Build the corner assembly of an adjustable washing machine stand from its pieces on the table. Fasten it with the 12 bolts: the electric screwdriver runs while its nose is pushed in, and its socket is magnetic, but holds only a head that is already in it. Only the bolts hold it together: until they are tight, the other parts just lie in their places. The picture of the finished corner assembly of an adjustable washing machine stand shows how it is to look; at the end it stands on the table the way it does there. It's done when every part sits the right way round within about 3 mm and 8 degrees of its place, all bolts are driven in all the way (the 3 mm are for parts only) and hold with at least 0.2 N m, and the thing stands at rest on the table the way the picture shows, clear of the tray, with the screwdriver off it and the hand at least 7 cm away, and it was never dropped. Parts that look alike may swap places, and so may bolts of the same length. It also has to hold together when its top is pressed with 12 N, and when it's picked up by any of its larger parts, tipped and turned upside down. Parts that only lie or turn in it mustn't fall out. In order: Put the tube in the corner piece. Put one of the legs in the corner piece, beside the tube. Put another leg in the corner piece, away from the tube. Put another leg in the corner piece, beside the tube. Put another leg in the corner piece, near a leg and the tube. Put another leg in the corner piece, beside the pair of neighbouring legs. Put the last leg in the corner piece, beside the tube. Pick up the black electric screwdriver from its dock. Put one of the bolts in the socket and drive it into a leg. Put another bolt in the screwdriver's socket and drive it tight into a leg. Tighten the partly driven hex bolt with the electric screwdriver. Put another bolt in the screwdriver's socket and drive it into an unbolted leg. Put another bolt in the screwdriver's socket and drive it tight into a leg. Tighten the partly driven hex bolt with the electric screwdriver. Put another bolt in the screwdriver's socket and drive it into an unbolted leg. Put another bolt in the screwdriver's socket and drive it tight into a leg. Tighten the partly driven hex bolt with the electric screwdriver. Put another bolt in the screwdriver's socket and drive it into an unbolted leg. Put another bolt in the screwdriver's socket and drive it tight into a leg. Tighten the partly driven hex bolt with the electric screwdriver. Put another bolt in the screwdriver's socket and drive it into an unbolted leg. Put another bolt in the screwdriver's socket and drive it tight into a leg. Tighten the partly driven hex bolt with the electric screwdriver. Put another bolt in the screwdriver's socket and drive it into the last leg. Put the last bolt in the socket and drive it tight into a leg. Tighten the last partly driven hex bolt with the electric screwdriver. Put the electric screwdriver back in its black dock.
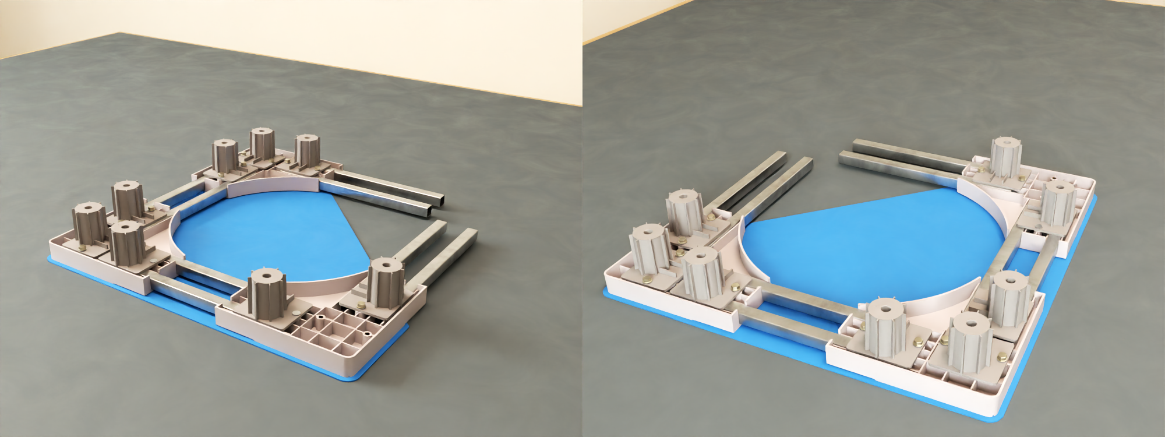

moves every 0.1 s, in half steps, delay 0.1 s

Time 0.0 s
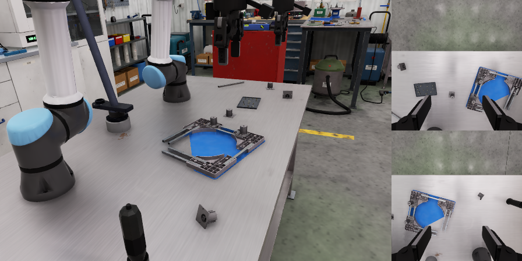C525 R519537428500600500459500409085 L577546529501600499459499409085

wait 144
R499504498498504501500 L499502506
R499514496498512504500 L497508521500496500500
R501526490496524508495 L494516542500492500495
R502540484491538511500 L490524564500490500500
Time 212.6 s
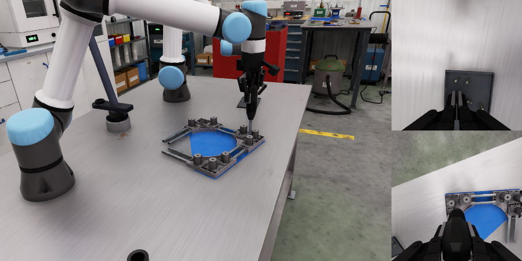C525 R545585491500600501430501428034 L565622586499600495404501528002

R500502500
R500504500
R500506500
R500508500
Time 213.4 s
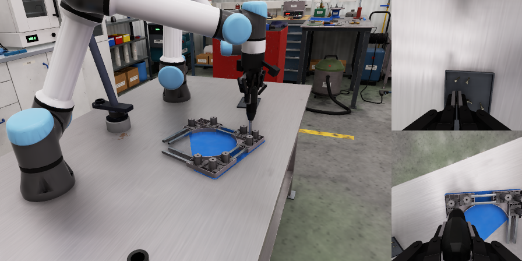C525 R545585491500600501430501428034 L565622586499600495404501528002

hold
R500508500
hold
hold
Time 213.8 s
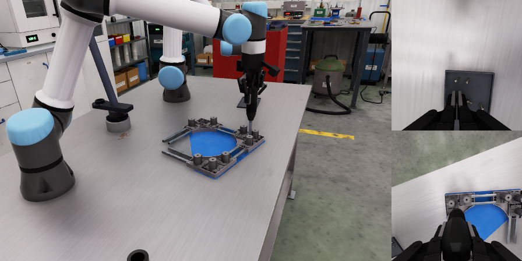C525 R545586491500600501430501428034 L565622586499600495404501528002

hold
hold
hold
hold
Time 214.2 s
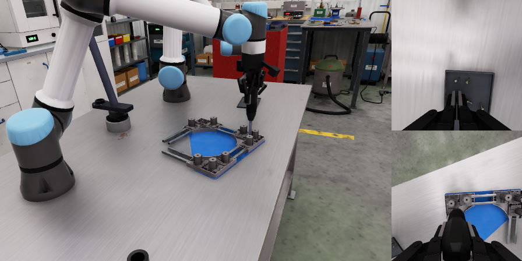C525 R545586491500600501430501428034 L565622586499600495404501528002

hold
hold
hold
hold
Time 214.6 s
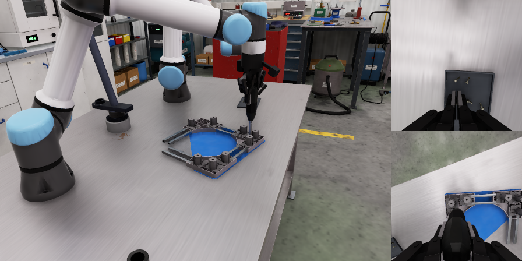C525 R545586491500600501430501428034 L565622586499600495404501528002

R500506500
hold
hold
R500508500
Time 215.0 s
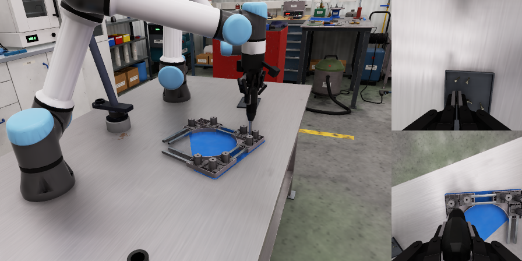C525 R545586491500600501430501428034 L565622586499600495404501528002

hold
hold
hold
R498506501
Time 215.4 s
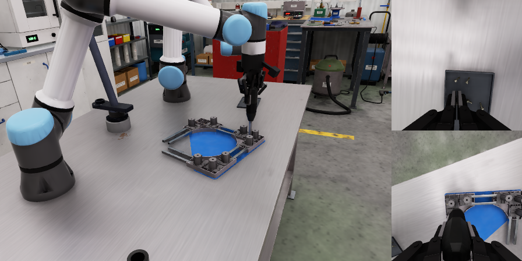C525 R545586491500600501430501428034 L565622586499600495404501528002

hold
hold
hold
hold
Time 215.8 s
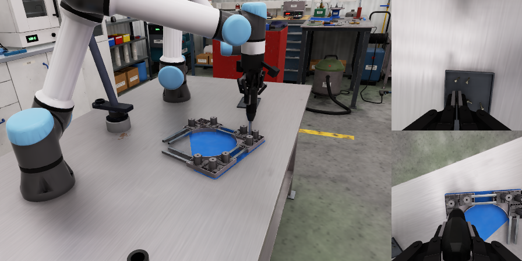C525 R545586491500600501430501428034 L565622586499600495404501528002

hold
hold
hold
hold
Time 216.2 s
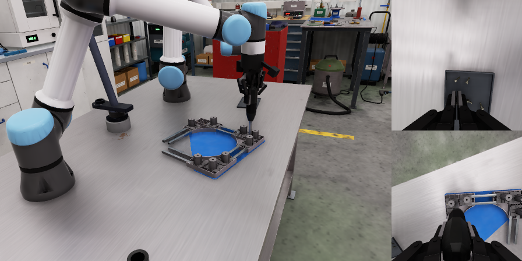C525 R545586491500600501430501428034 L565622586499600495404501528002

R500504500
R500498500
R500498500
hold
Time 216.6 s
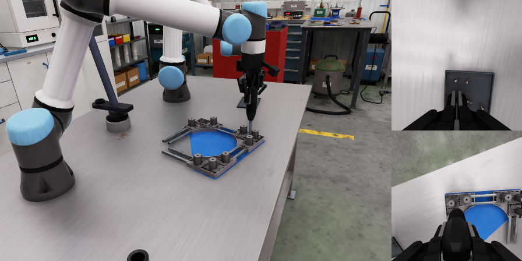C525 R545585491500600501430501428034 L565622586499600495404501528002

hold
hold
hold
hold
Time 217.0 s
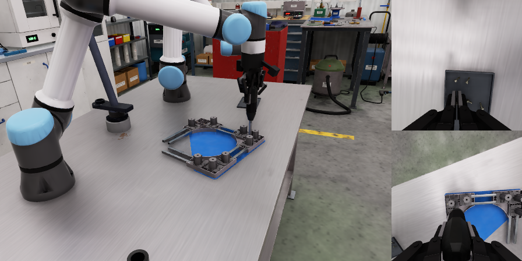C525 R545585491500600501430501428034 L565622586499600495404501528002

hold
hold
hold
hold
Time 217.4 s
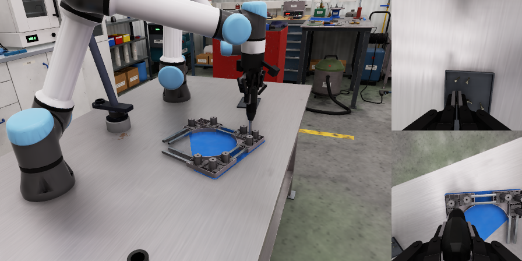C525 R545585491500600501430501428034 L565622586499600495404501528002

hold
hold
hold
hold
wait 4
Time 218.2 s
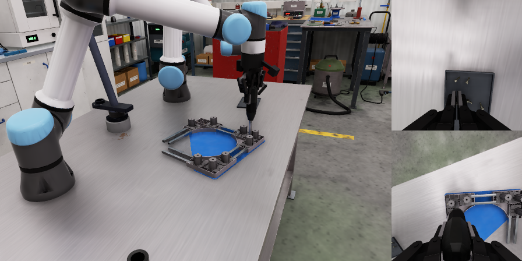C525 R545585491500600501430501428034 L565622586499600495404501528002

hold
hold
hold
hold
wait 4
